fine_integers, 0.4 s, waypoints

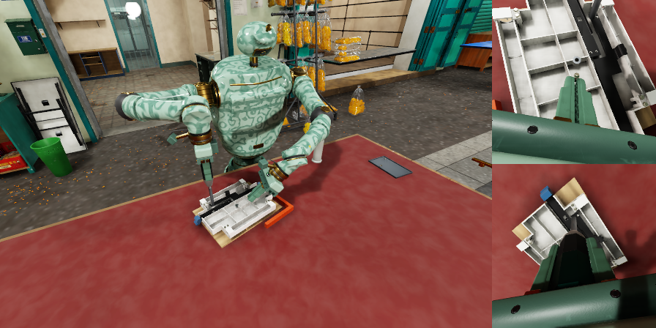R 480 -345 174, 1 1 -100, -99 17 -1, 33. L 528 -213 54, -18 -70 -69, -97 25 0, 2. Base. Camera 1079 -452 598, -77 32 -55, 41 91 -5
47997,-34503,17437,-20189,23922,30,3326,52813,-21289,5395,14873,-19214,6396,170,0,0,0

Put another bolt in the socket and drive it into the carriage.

47937,-34546,17085,-20242,23977,60,0,52824,-21467,3863,14879,-19223,6407,0,-9,-1,-1
